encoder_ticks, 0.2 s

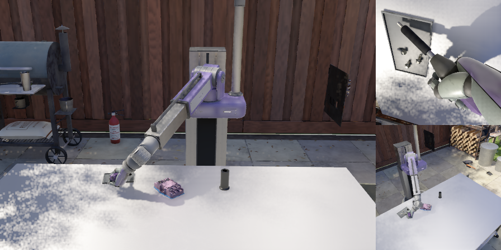R joints 25 74 253 -48 -73 -78, 625 -466 59, -34 -93 -13, 13 9 -99, 0, tips 36 65 102, 19 31 76, 5 29 74, -8 25 70, -21 27 71. Torso joints 655. Base. Camera 2134 -53 877, -94 -3 -35, -3 100 0
2330,2894,253,1505,1221,1166,0,36,65,102,19,31,76,5,29,74,-8,25,70,-21,27,71,655,0,0,2048

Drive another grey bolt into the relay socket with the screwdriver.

2337,2901,246,1510,1221,1154,0,34,73,97,20,30,52,6,29,70,-8,27,52,-18,28,46,655,0,0,2048
